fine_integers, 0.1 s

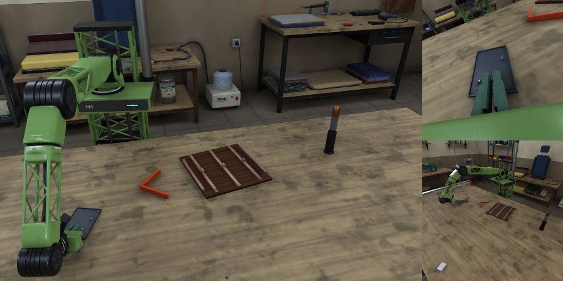R 841 20 23, -92 8 -39, 8 100 -1, 6. Base. Camera 1754 428 874, -86 5 -50, 6 100 -1
84075,2004,2337,-885,-19702,-479,604,0,0,0

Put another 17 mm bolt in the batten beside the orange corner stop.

84075,2004,5237,-883,-19709,-480,11,1,8,0
